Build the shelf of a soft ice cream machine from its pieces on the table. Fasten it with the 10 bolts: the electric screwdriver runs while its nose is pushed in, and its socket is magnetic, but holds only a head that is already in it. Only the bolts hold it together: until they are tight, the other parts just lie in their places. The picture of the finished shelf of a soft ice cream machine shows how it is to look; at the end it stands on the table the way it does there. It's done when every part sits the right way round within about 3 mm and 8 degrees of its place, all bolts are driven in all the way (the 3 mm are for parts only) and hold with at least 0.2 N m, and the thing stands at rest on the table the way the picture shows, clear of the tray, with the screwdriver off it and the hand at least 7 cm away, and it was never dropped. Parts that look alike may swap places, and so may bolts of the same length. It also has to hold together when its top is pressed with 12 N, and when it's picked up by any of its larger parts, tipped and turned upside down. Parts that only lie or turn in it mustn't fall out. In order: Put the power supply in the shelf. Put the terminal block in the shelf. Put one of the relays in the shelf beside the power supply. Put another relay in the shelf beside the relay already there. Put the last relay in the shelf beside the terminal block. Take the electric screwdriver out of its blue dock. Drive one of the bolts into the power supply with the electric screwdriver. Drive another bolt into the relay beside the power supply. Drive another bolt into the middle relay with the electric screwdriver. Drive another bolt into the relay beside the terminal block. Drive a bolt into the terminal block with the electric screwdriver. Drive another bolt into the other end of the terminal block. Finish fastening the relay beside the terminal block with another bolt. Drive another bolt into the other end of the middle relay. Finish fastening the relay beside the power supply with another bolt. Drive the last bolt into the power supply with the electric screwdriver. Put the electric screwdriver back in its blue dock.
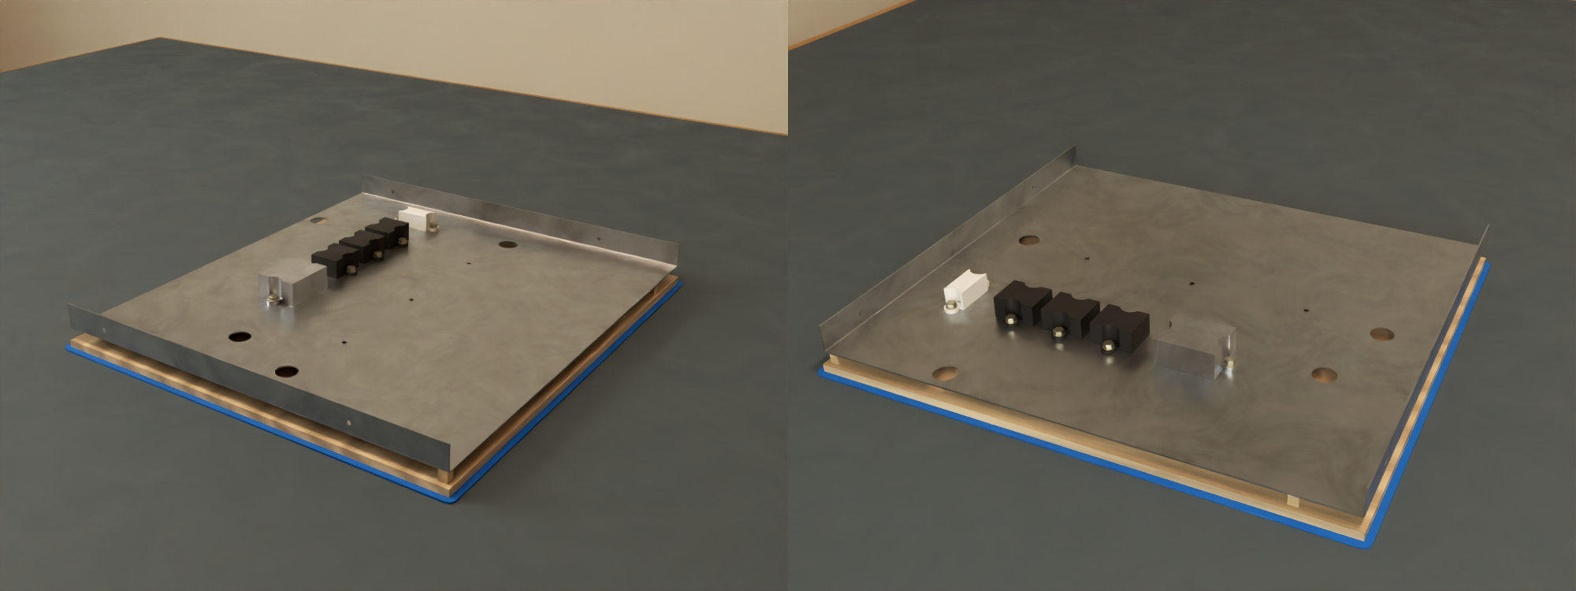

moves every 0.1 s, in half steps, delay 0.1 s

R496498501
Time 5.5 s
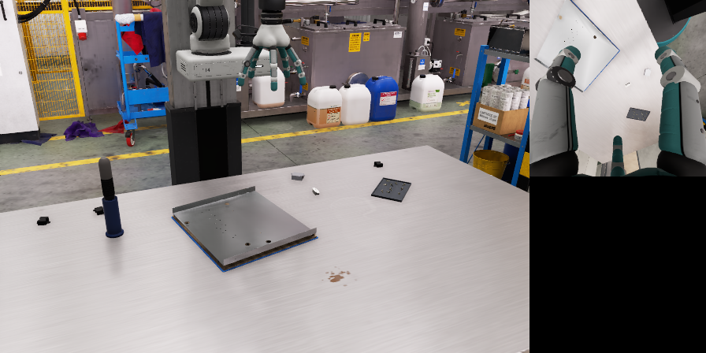C524 R504569578500600500593500538158t500410647i585472647m553573647r447573647l415472647e464456657

hold
hold
R498498502
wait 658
B506500500
B513499500
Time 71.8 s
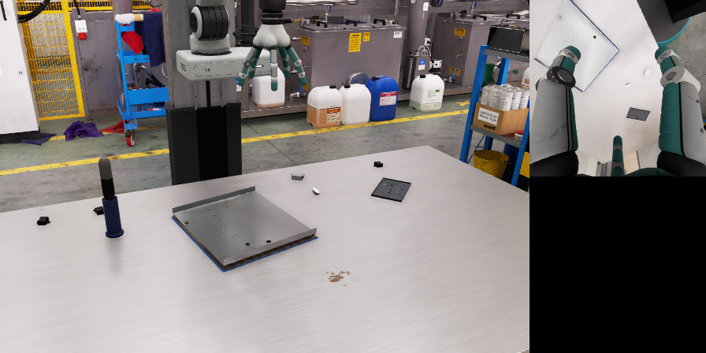C524 R505569578500600500593500538158t500410647i585472647m553573647r447573647l415472647e464456656

B516499500
B511499500
hold
hold
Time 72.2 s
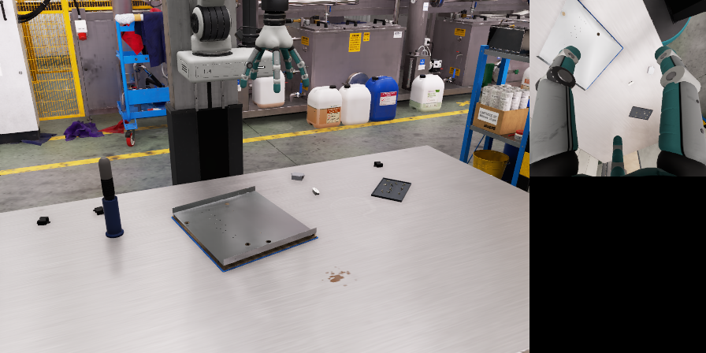C524 R507570572500600501593500538158t500410647i585472647m553573647r447573647l415472647e465456652

hold
hold
hold
hold
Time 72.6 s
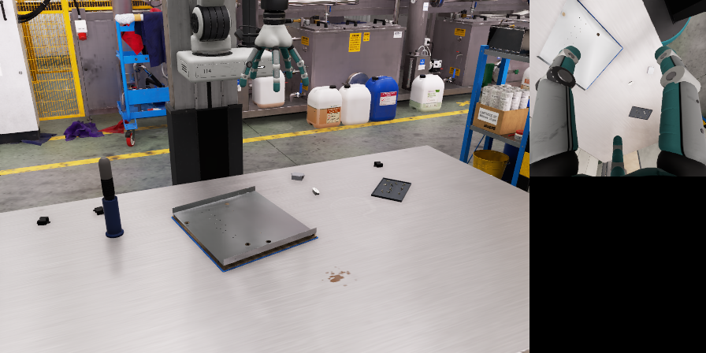C524 R506569574500600500593500538158t500410647i585472647m553573647r447573647l415472647e465456652

hold
hold
hold
hold
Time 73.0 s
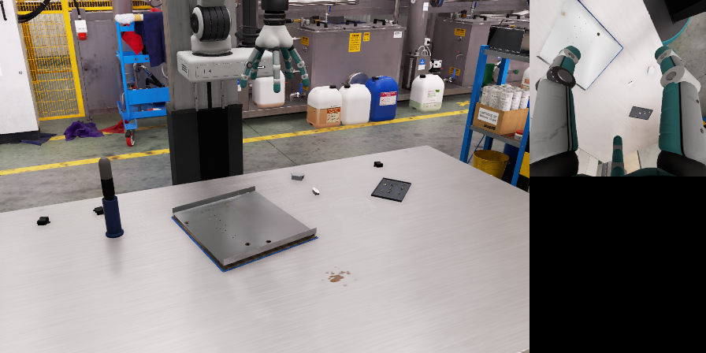C524 R506569573500600500593500538158t500410647i585472647m553573647r447573647l415472647e465456652

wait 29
Rt500509504i490504502m493491502r507491502l510504502
Rt500537510i465511496m478470496r522470496l535511496
Rt500563507i448517477m468456477r532456477l552517477
Rt500572497i455514465m473462465r527462465l545514465
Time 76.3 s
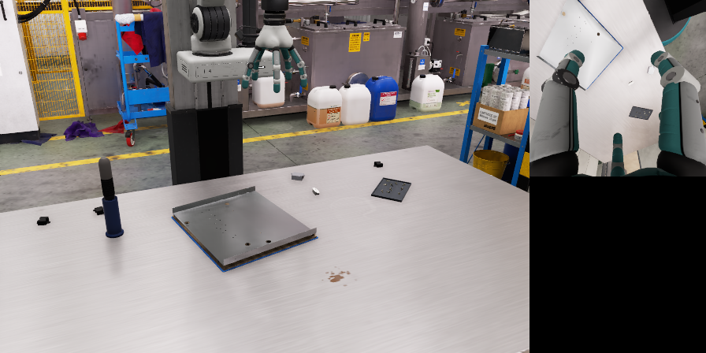C524 R506569573500600500593500538114t500433655i562480647m538552647r462552647l438480647e465456652

Ri475508466m485479466r515479466l525508466
hold
Rt500509496
Rt500507497i499500497l501500497
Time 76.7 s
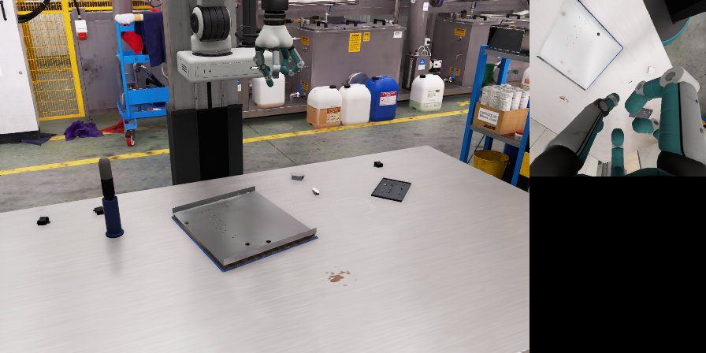C524 R506569573500600500593500538025t500494649i526491610m516522610r484522610l474491610e465456652

Rm500500499r500500499
R498500502i500500499l500500499
R502504510500504500500
R506512521500510500500
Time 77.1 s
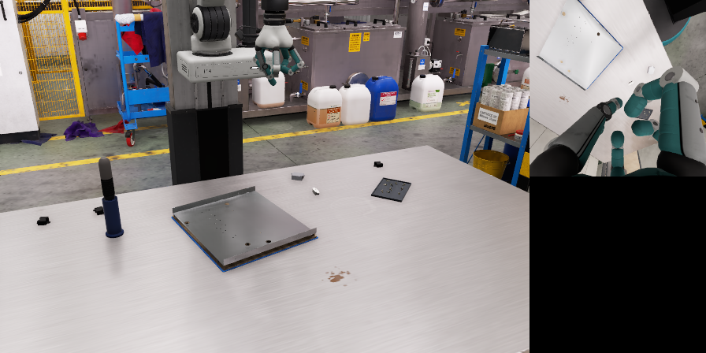C524 R506569573500600500593500538021t500500647i526491608m516522609r484522609l474491608e465456652

R514530534500518500500
R522550543500524500500
R525568548500526500500
R523580549500526498500
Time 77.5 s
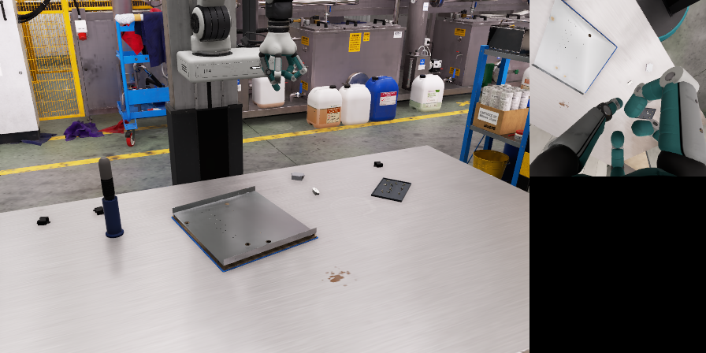C524 R511578581499600500597501524021t500500647i526491608m516522609r484522609l474491608e468457652

R521584549500524498500
R521584549500524498500
R521584547500524500500
R518584546500524500500
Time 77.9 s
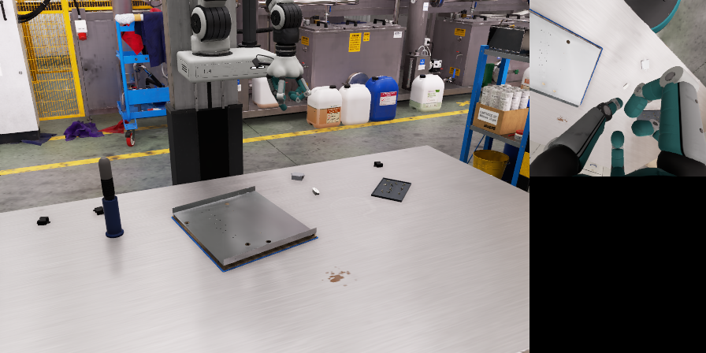C524 R515594590500600500600500508021t500500647i526491608m516522609r484522609l474491608e473459648

R518584546500522498500
R518584546500522498500
R519586541500522498500
R519586539500522498500
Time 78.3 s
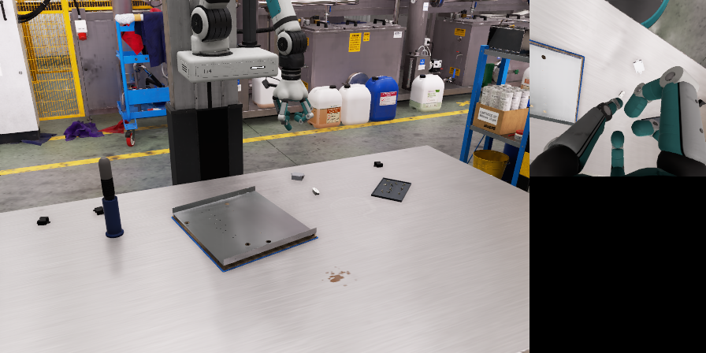C524 R521615601499600500599501488021t500500647i526491608m516522609r484522609l474491608e487467639

R517588538500520498500
R516588536500520498500
R516584534500518498500
R513574528500514500500
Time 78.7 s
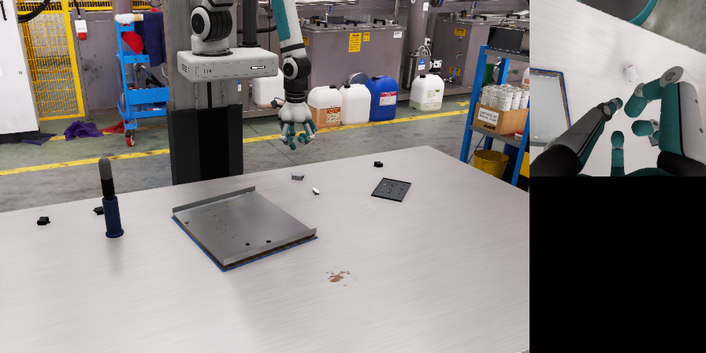C524 R524632607500600500597500475021t500500647i526491608m516522609r484522609l474491608e496475634

R505554519500508500500
R500534510500504498500
R499514504500502498500
hold
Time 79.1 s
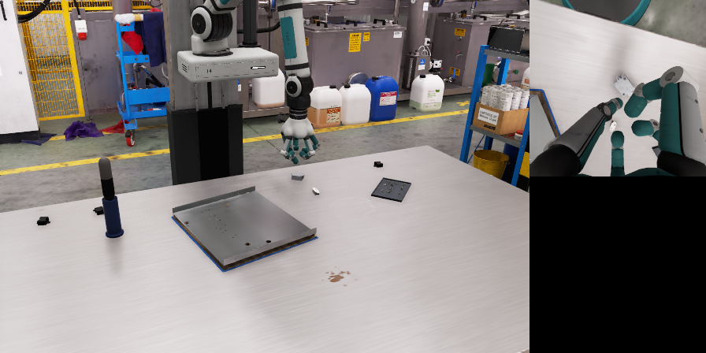C524 R526645612500600500595500468021t500500647i526491608m516522609r484522609l474491608e505485630

R498498502
hold
hold
hold
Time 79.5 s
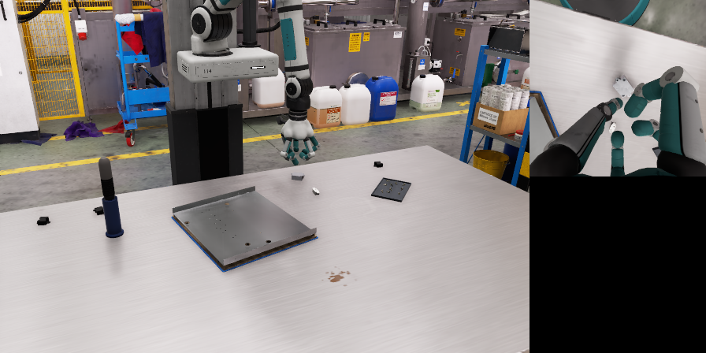C524 R527645612500600500595500467021t500500647i526491608m516522609r484522609l474491608e505485630

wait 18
R491502506
R478512512
R469522520
R468532524
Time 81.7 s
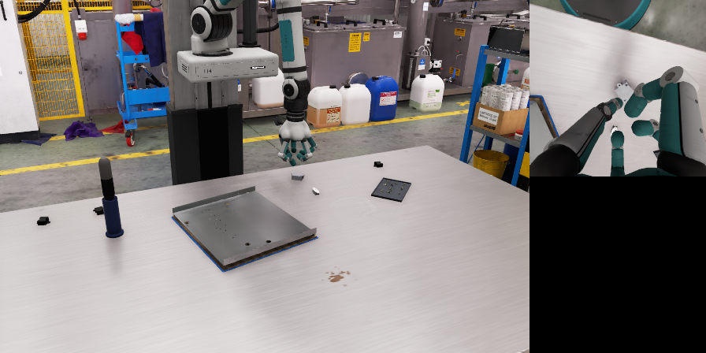C524 R524647613500600500595500467021t500500647i526491608m516522609r484522609l474491608e505485630

R472538523
R481540518498500498500
R490534510
R497528505
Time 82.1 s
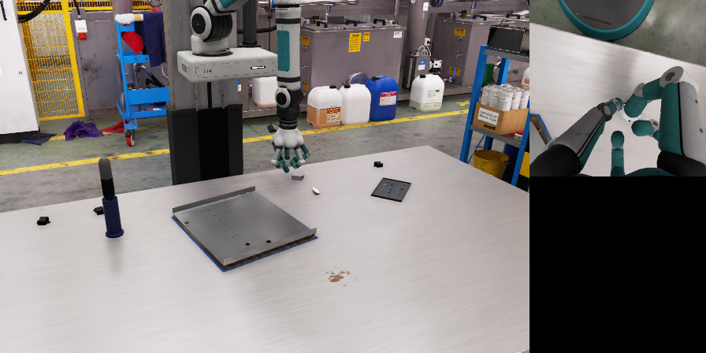C524 R519656618500600500595500467021t500500647i526491608m516522609r484522609l474491608e509493626

R500518500500500500500
R502510500
R504502497
R508502497
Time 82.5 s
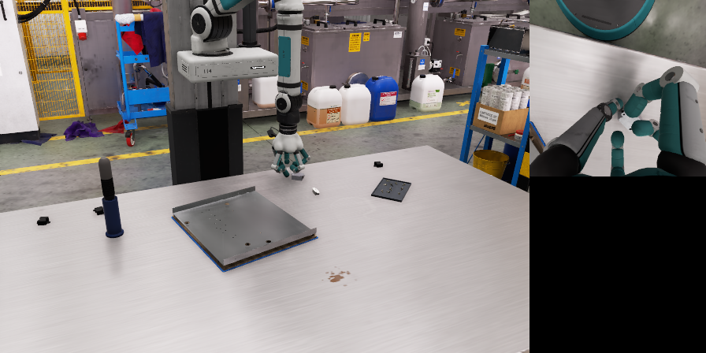C524 R519659618500600500595500467021t500500646i526491608m516522609r484522609l474491608e511495626

R508500497
R508496497
R506490497
R504482497
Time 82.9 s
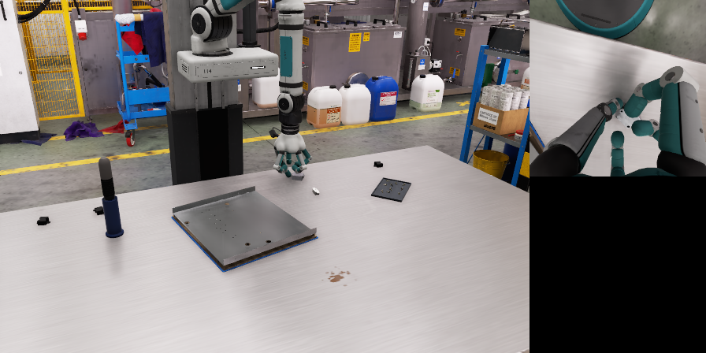C524 R521658617500600500595500467021t500500647i526491608m516522609r484522609l474491608e511495626

R506476497
R509474496
R513476494
R519476493
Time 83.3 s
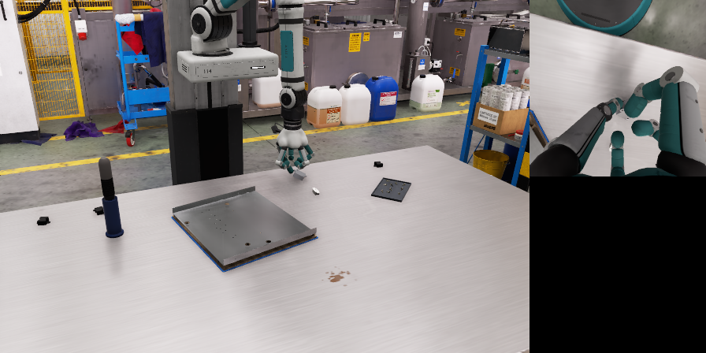C524 R523654616500600500595500467021t500500647i526491608m516522609r484522609l474491608e510492628

R523480492
R525482492
R529484491
R531486492
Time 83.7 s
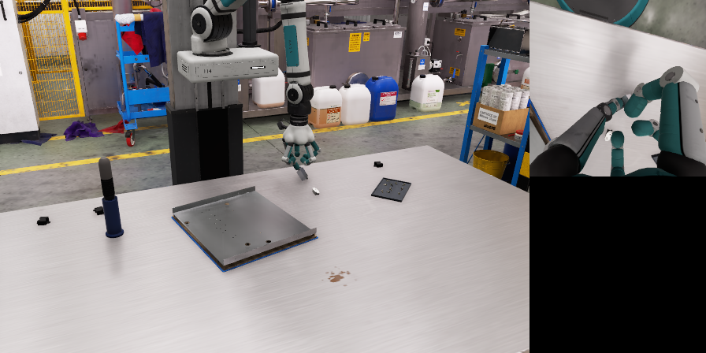C524 R529650614500600500595500467021t500500647i526491608m516522609r484522609l474491608e509489630

R531490492
R529494493
R531498490
R529502491
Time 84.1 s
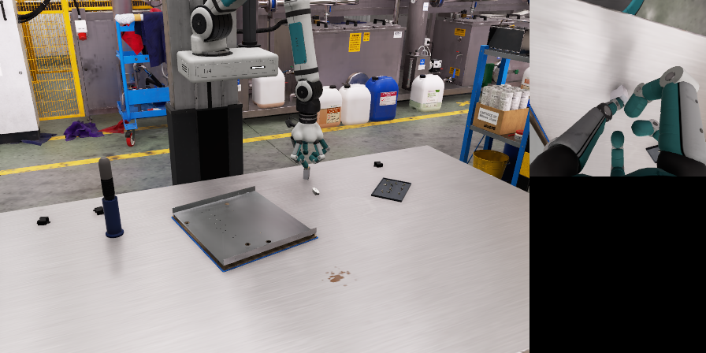C524 R537648612500600500595500467021t500501646i526491608m516522609r484522609l474491608e511489632

R523498494
R517494495
R511482496
R507472495
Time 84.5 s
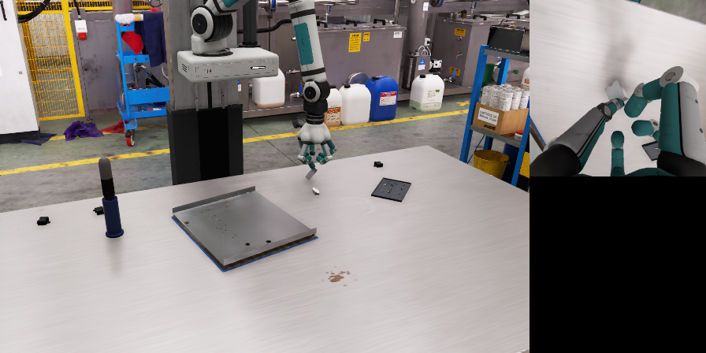C524 R541647610500600500595500467021t500500647i526491608m516522609r484522609l474491608e511489633

R503474491
R498486488
R498494486
R498496486
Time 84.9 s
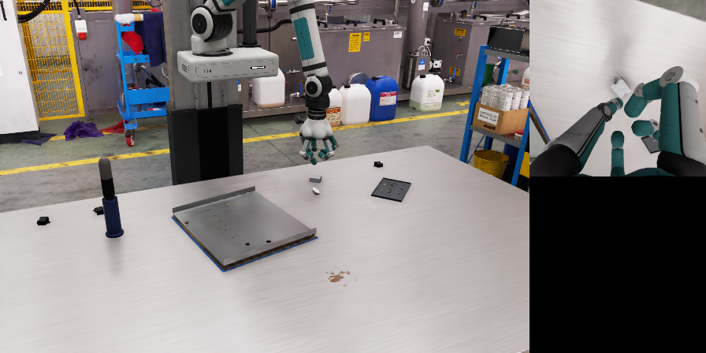C524 R542644608500600500595500467021t500500647i526491608m516522609r484522609l474491608e510487633

R496496491
hold
R498498500
hold
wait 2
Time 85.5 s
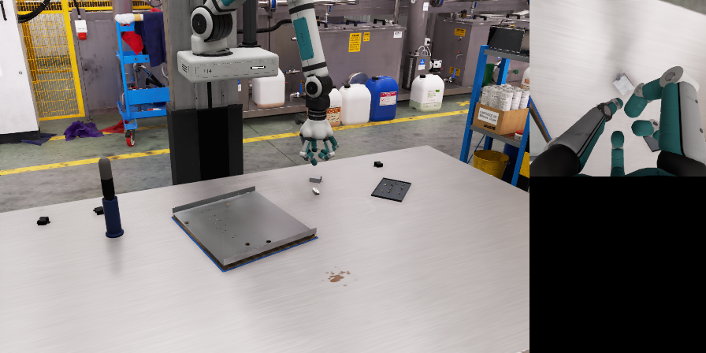C524 R542643606500600500595500467021t500500647i526491608m516522609r484522609l474491608e509487632

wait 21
Rt500494503i502500506m500501505r500501505l498500506
Rt500470509i519494527m506509523r494509523l481494527
Rt500439508i551484536m521529537r479529537l449484536
Rt500428499i576475517m531542531r469542531l424475517
Rt500442492i564479497m527538515r473538515l436479497
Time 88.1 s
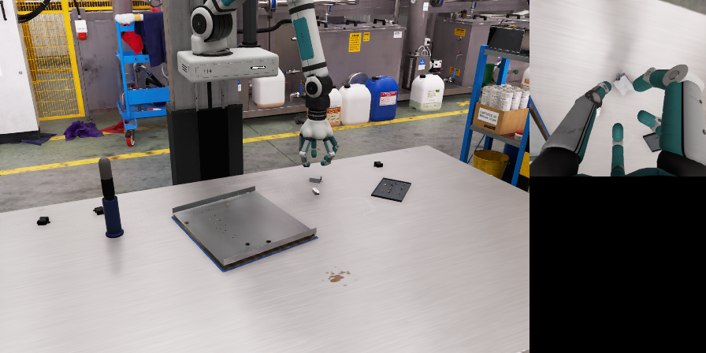C524 R542643606500600500595500467078t500456657i558481643m529539640r471539640l442481643e509487632

Ri539487485l461487485
Rt500486494i516495489m506508499r494508499l484495489
Rt500494498m504505499r496505499
Rt500497499
